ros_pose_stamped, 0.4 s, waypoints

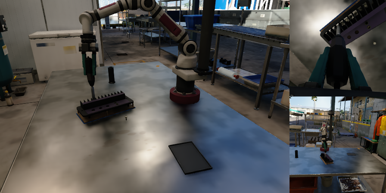R 508 -2 206, 8 18 -98, -90 43 0, 33. Camera 518 965 480, -25 -88 -40, -96 29 -2
pose: {position: {x: 0.5076, y: -0.0020, z: 0.2057}, orientation: {x: -0.531, y: 0.842, z: 0.052, w: 0.083}}
gripper: {position: 0.0327}

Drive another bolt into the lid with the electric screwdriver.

pose: {position: {x: 0.5076, y: -0.0020, z: 0.2022}, orientation: {x: -0.530, y: 0.842, z: 0.052, w: 0.083}}
gripper: {position: 0.0001}
